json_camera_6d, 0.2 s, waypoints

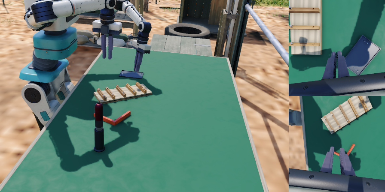R -180 -195 1512, -6 88 48, 97 16 -18, 18. L -48 -165 1904, -20 91 36, -59 -41 69, 6. Base. Camera 1598, 6 -88 -47
{"right": {"position": [-0.180, -0.195, 1.512], "rotation": [0.236, -0.451, 0.861, 0.970, 0.161, -0.182], "gripper": 0.018}, "left": {"position": [-0.048, -0.165, 1.904], "rotation": [-0.780, 0.076, -0.622, -0.594, -0.407, 0.694], "gripper": 0.006}, "base": [0.000, 0.000, 0.000]}

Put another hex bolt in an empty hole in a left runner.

{"right": {"position": [-0.180, -0.195, 1.512], "rotation": [0.237, -0.452, 0.860, 0.970, 0.160, -0.182], "gripper": 0.018}, "left": {"position": [-0.050, -0.161, 1.889], "rotation": [-0.857, 0.115, -0.502, -0.499, -0.432, 0.752], "gripper": 0.000}, "base": [0.000, 0.000, 0.000]}
